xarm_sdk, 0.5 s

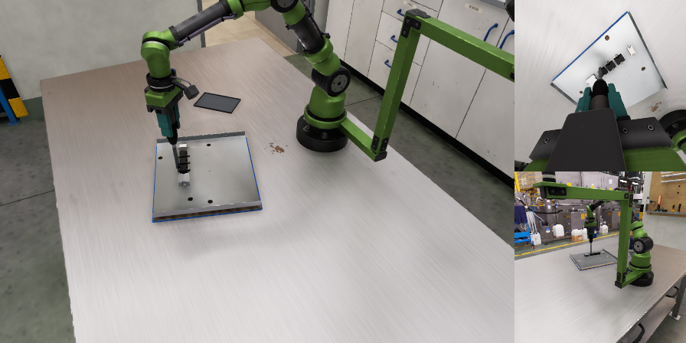R 478 -24 169, 0 0 -100, -71 -70 0, 30. Camera 634 802 752, -33 -66 -67, -90 44 0
arm.set_servo_cartesian([477.7, -24.1, 168.9, 179.9, 0.0, -45.3])
arm.set_gripper_position(267)

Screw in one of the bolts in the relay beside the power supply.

arm.set_servo_cartesian([478.6, -24.4, 164.1, 179.9, 0.1, -45.3])
arm.set_gripper_position(0)
